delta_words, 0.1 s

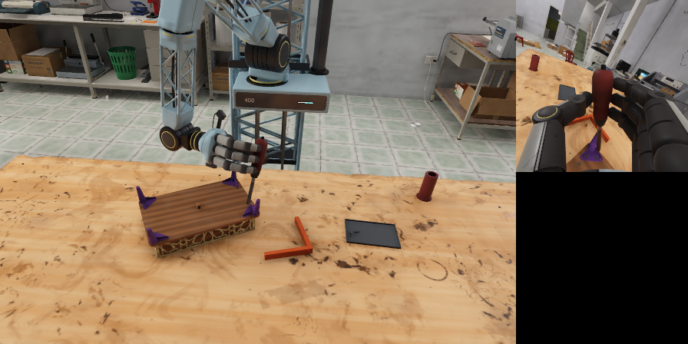R 0 488 797, 86 -3 -51, -47 -40 -79, 29, tips 0 -28 176, 30 25 178, 0 24 178, -30 22 178. Camera 702, 1 56 83, 100 -2 0

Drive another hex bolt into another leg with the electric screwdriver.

R left 5 up 28 near 7 tipaway 6 cw 1 tipright 4 close 15t500521493i500486495m500486496r500490496
